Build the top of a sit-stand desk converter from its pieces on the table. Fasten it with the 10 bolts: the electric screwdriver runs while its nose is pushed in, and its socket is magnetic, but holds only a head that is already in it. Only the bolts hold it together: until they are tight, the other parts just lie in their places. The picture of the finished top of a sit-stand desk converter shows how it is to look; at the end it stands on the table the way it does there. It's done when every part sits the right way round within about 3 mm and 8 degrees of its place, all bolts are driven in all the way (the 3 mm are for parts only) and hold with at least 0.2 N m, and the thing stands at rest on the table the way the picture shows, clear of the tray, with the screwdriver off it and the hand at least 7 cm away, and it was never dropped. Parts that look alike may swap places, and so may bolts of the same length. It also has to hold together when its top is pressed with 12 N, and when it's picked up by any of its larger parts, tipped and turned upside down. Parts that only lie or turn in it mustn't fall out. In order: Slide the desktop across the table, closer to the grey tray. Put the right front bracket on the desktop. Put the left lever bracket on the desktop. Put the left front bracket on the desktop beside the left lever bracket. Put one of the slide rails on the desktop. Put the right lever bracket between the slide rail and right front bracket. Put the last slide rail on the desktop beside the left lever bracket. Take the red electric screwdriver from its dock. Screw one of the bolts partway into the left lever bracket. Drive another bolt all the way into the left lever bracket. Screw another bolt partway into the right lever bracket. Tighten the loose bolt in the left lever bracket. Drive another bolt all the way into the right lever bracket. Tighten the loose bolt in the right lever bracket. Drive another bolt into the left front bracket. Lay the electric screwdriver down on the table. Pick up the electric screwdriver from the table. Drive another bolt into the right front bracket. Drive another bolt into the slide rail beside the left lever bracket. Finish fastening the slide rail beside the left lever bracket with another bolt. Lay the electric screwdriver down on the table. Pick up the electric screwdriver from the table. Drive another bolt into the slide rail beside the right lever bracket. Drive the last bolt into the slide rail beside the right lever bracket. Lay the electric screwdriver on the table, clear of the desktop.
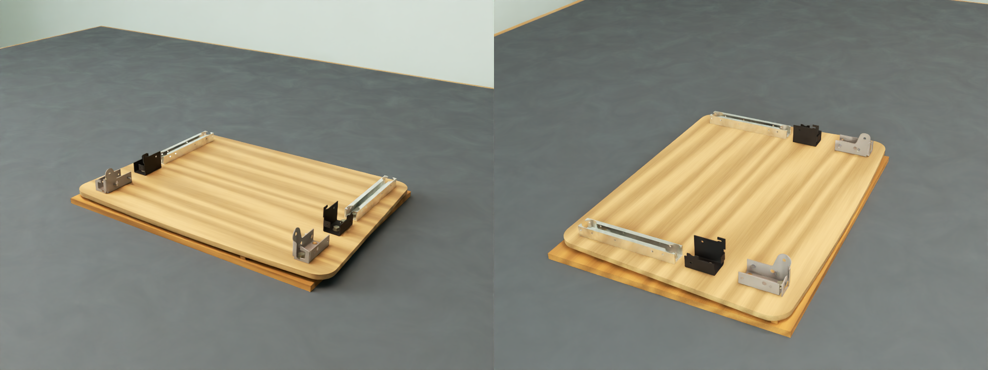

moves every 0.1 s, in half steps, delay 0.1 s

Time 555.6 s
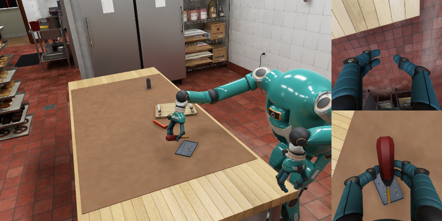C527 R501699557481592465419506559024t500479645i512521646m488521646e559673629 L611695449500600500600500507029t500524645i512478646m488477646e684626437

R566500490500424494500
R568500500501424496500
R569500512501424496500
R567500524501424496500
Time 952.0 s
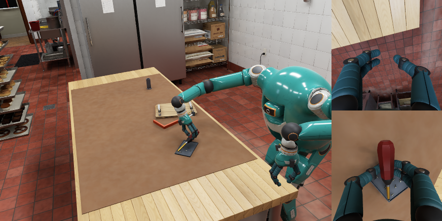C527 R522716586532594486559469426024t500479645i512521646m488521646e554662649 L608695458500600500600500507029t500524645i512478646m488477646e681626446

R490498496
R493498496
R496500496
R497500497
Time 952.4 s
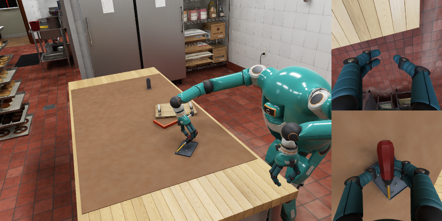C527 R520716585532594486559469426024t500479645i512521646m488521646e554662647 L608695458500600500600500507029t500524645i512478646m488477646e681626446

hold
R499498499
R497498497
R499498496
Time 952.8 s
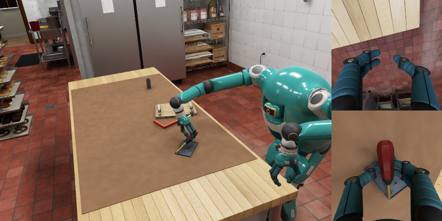C527 R520716584532594486559469426024t500479645i512521646m488521646e554662646 L608695458500600500600500507029t500524645i512478646m488477646e681626446

hold
R497498497
hold
R500498500
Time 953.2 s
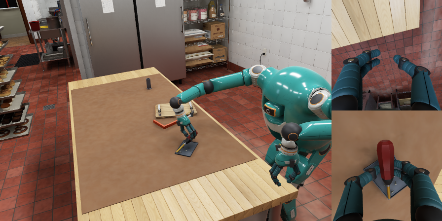C527 R520716584532594486559469426024t500479645i512521646m488521646e554662646 L608695458500600500600500507029t500524645i512478646m488477646e681626446

R500500500
hold
hold
hold
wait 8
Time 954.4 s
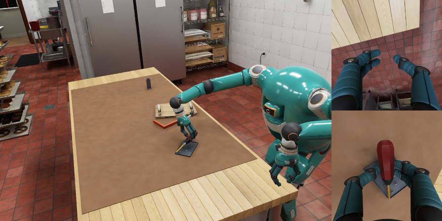C527 R520716584532594486559469426024t500479645i512521646m488521646e554662646 L608695458500600500600500507029t500524645i512478646m488477646e681626446

R501498501
R507500504
R511498506507498507500m500482494
R511496506518494515500
R513496504526490523500
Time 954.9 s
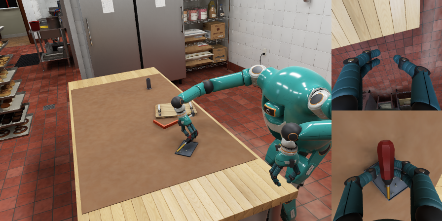C527 R522716585526596492562477425024t500479645i512521646m488521646e554661647 L608695458500600500600500507029t500524645i512478646m488477646e681626446

R514496506527488524500
R510496504526488523500
R506496500527490521500
R504498496527490521500
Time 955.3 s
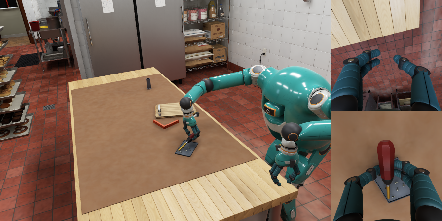C527 R524716587509599514570504429024t500479645i512521646m488521646e553658645 L608695458500600500600500507029t500524645i512478646m488477646e681626446

R506498494527490524500
R504498496527490524500e496482470
R504498496526488523500e494472466
R503496497518492515500
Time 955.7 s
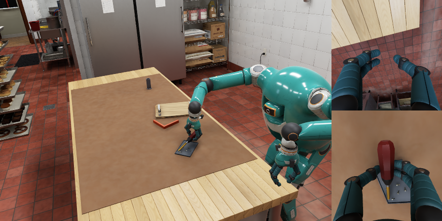C527 R524715586489594533573530438024t500479645i512521646m488521646e552655638 L608695458500600500600500507029t500524645i512478646m488477646e681626446

hold
hold
hold
hold
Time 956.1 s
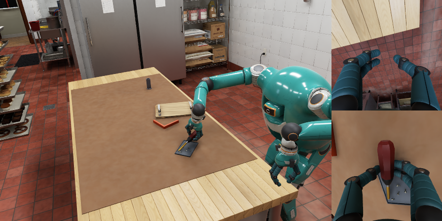C527 R524715586487592536573534440024t500479645i512521646m488521646e552654637 L608695458500600500600500507029t500524645i512478646m488477646e681626446

hold
hold
hold
hold
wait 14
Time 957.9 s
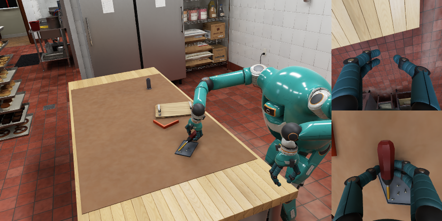C527 R524715586487592536573534440024t500479645i512521646m488521646e552654637 L608695458500600500600500507029t500524645i512478646m488477646e681626446

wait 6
Ri500482493
hold
hold
hold
hold
hold
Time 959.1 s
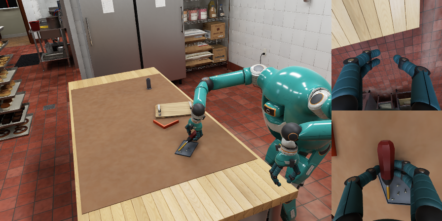C527 R524715586487592536573534440024t500479645i512521646m488521646e552654637 L608695458500600500600500507029t500524645i512478646m488477646e681626446

hold
hold
hold
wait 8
R500488500e497484500
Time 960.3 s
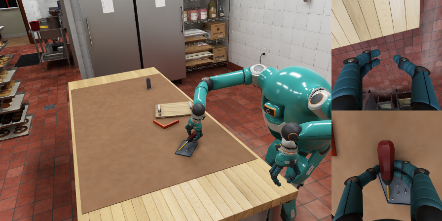C527 R524715586487592536573534440024t500479645i512521646m488521646e552654637 L608695458500600500600500507029t500524645i512478646m488477646e681626446

R500466500e496462501
R494444509501496501500e494438506
R483428523506492503500e497426511
R468438544511486503500e500428520
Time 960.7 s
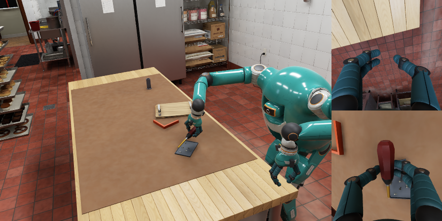C527 R522705588485591537574536443024t500479645i512521646m488521646e551642638 L608695458500600500600500507029t500524645i512478646m488477646e681626446

R448462564516478504500
R441482579521474504500e504474538
R441482585524474504500
R447480588525474503500
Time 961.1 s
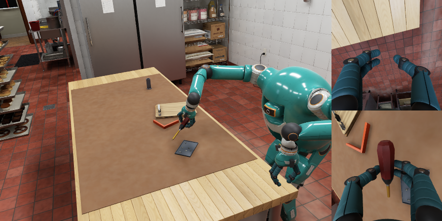C527 R510699605475585547582545463024t500479645i512521646m488521646e552635646 L608695458500600500600500507029t500524645i512478646m488477646e681626446

R451478586527474501500
R452476585527474501500
R452474585528474500500e511480537
R449474585530470498500
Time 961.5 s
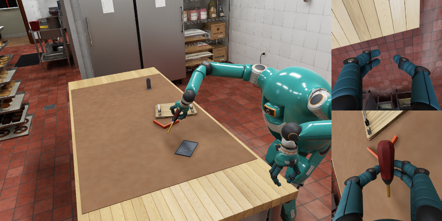C527 R499694624464574557586549490024t500479645i512521646m488521646e554631655 L608695458500600500600500507029t500524645i512478646m488477646e681626446

R445474584530466498500
R447478585530464496500
R447472585533462496500m500482493
R451470584537462494500
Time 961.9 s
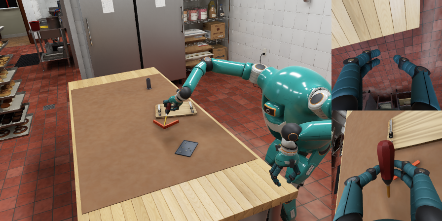C527 R487688643450561561586545525024t500479645i512521646m488521646e558628665 L608695458500600500600500507029t500524645i512478646m488477646e681626446

R455470588542462491500
R461470591547462490500
R464474594551462488500
R468478595548466494500
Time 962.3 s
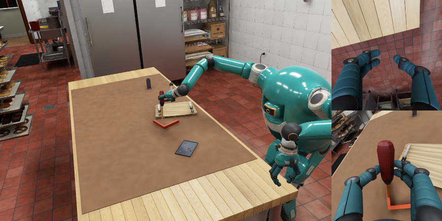C527 R477682663436544563576523561024t500479645i512521646m488521646e563626675 L608695458500600500600500507029t500524645i512478646m488477646e681626446

R472486596540472503500
R479492595533476510500
R486496593530480513500
R493500583527482513500
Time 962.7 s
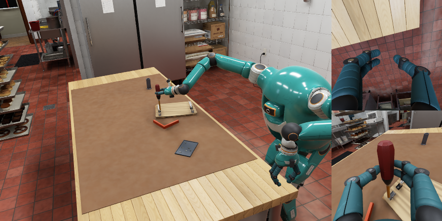C527 R472679684423524559562507578024t500479645i512521646m488521646e570627686 L608695458500600500600500507029t500524645i512478646m488477646e681626446

R497502568524484510500
R500506545517488506500
R503514523
R501516507501498501500
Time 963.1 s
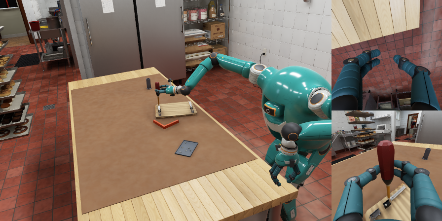C527 R472681695417513554555500584024t500479645i512521646m488521646e574629690 L608695458500600500600500507029t500524645i512478646m488477646e681626446

R500508500501500501500
hold
hold
hold
hold
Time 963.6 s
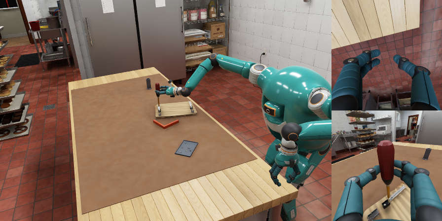C527 R472682695417512554555500584024t500479645i512521646m488521646e573630690 L608695458500600500600500507029t500524645i512478646m488477646e681626446

hold
hold
hold
hold
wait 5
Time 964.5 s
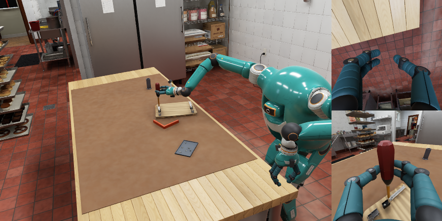C527 R472682695417512555555500584024t500479645i512521646m488521646e573630690 L608695458500600500600500507029t500524645i512478646m488477646e681626446

hold
hold
hold
hold
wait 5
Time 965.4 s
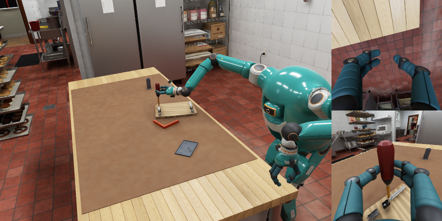C527 R472682695417512555555500584024t500479645i512521646m488521646e573630690 L608695458500600500600500507029t500524645i512478646m488477646e681626446

hold
hold
hold
hold
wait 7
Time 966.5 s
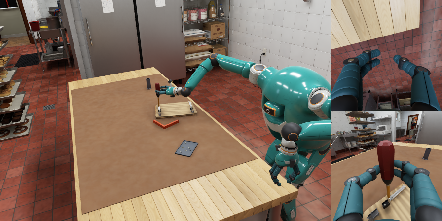C527 R472682695417512555555500584024t500479645i512521646m488521646e573630690 L608695458500600500600500507029t500524645i512478646m488477646e681626446

hold
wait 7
R500502500499500499500
R497508500497500497500
R496516499497500497500
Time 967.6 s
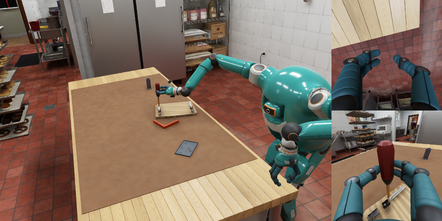C527 R471682695417513554555500584024t500479645i512521646m488521646e573630690 L608695458500600500600500507029t500524645i512478646m488477646e681626446

R497524497
R499526499e487506487
R499520499i500483494
R499510499
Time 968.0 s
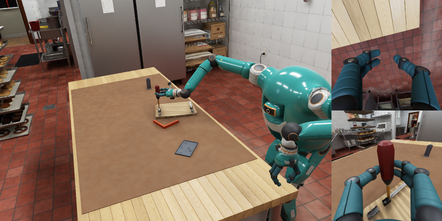C527 R471688695417515554555500584024t500479645i512521646m488521646e571632688 L608695458500600500600500507029t500524645i512478646m488477646e681625446

hold
hold
hold
hold
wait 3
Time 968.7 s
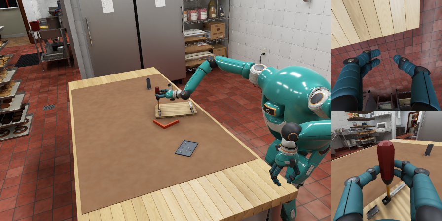C527 R471689695417515554555500584024t500479645i512521646m488521646e571632687 L608695458500600500600500507029t500524645i512478646m488477646e681625446

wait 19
R500500500
R499502499
hold
R501502499
hold
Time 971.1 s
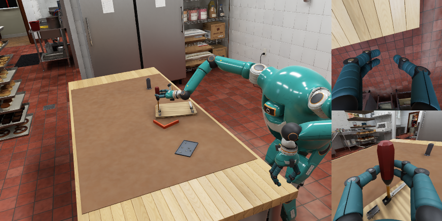C527 R470689694417515554555500584024t500479645i512521646m488521646e570632687 L608695458500600500600500507029t500524645i512478646m488477646e681625446

R500504500
R500498500
hold
hold
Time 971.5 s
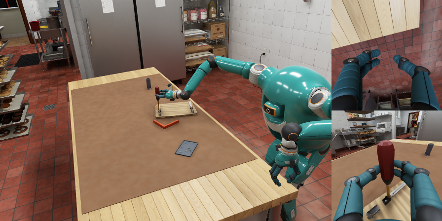C527 R471689694417515554555500584024t500479645i512521646m488521646e570632687 L608695458500600500600500507029t500524645i512478646m488477646e681625446

hold
hold
hold
hold
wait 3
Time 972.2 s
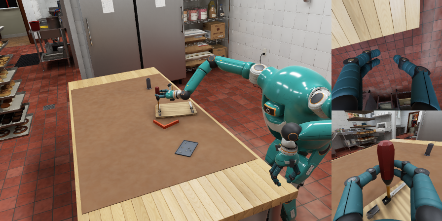C527 R471689694417515554555500584024t500479645i512521646m488521646e570632687 L608695458500600500600500507029t500524645i512478646m488477646e681625446

R503496500
R503494500
hold
hold
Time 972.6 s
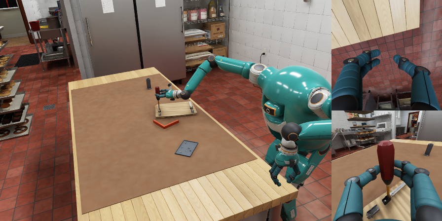C527 R471688694417515554555500584024t500479645i512521646m488521646e571632688 L608695458500600500600500507029t500524645i512478646m488477646e681625446

R501500499
R501502499
hold
R500502500
R500502500
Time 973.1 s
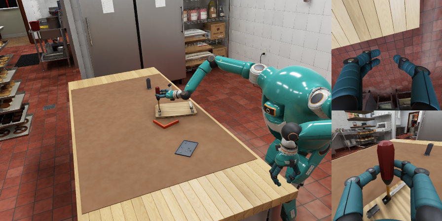C527 R471689694417515554555500584024t500479645i512521646m488521646e571632687 L608695458500600500600500507029t500524645i512478646m488477646e681625446

R500502500
R500502500
R500502500
R500502500
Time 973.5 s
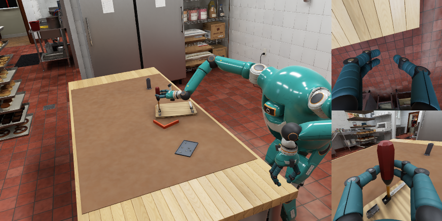C527 R471690694417515554555500584024t500479645i512521646m488521646e570633687 L608695458500600500600500507029t500524645i512478646m488477646e681625446

R500502500
R501502499
R503504500
R500498500
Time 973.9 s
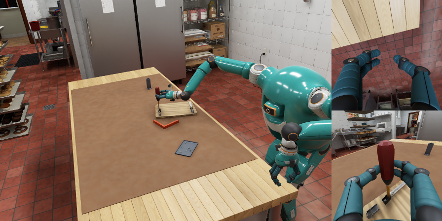C527 R471690694417515554555500584024t500479645i512521646m488521646e570633687 L608695458500600500600500507029t500524645i512478646m488477646e681625446

hold
hold
hold
hold
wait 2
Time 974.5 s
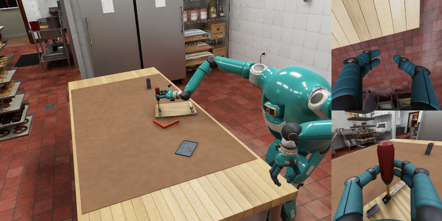C527 R471690694417515554555500584024t500479645i512521646m488521646e570633687 L608695458500600500600500507029t500524645i512478646m488477646e681625446

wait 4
R503498500
R503496500
hold
hold
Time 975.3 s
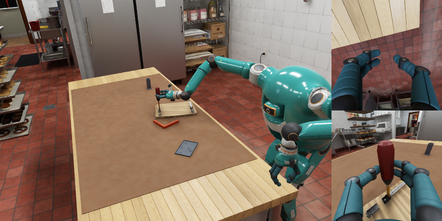C527 R471690694417515554555500584024t500479645i512521646m488521646e571632687 L608695458500600500600500507029t500524645i512478646m488477646e681625446

R500500500
R500502500
hold
R501502499
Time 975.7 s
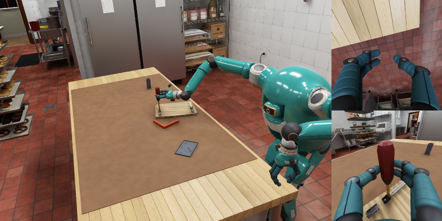C527 R471690694417515554555500584024t500479645i512521646m488521646e570633687 L608695458500600500600500507029t500524645i512478646m488477646e681625446

R501502499
R500502500
R500498500
hold
hold
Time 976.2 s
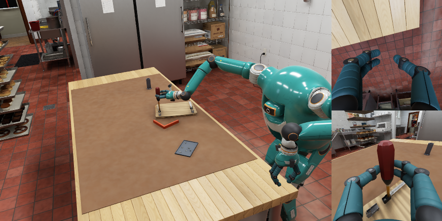C527 R471690694417515554555500584024t500479645i512521646m488521646e570633687 L608695458500600500600500507029t500524645i512478646m488477646e681625446

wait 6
R500500500
R500502500
R500504500
R501506499
R501508499
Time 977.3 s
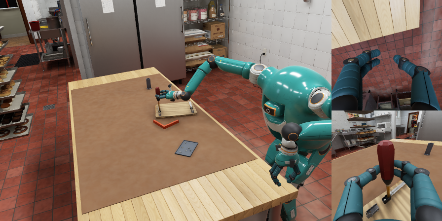C527 R471690694417514554555500583024t500479645i512521646m488521646e570633687 L608695458500600500600500507029t500524645i512478646m488477646e681625446

R500510500
R500510500
R500510500
hold
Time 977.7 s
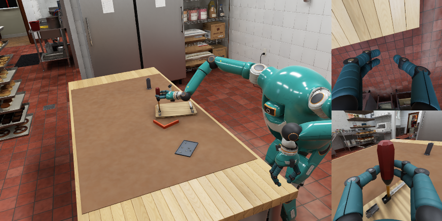C527 R471691694417514555555500583024t500479645i512521646m488521646e570633687 L608695458500600500600500507029t500524645i512478646m488477646e681625446

hold
R501510499
hold
hold
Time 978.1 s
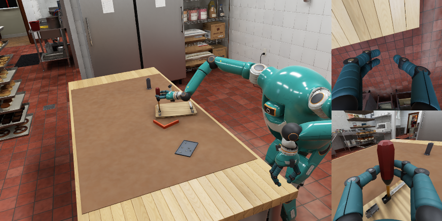C527 R471691694417514555555500583024t500479645i512521646m488521646e570634687 L608695458500600500600500507029t500524645i512478646m488477646e681625446

hold
hold
hold
hold
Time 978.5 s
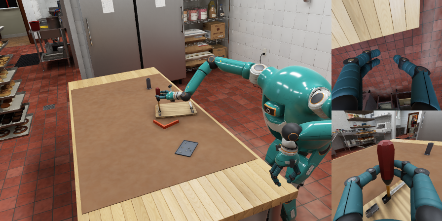C527 R471691694417514554555500583024t500479645i512521646m488521646e570634687 L608695458500600500600500507029t500524645i512478646m488477646e681625446

hold
hold
R500506500
R500502500
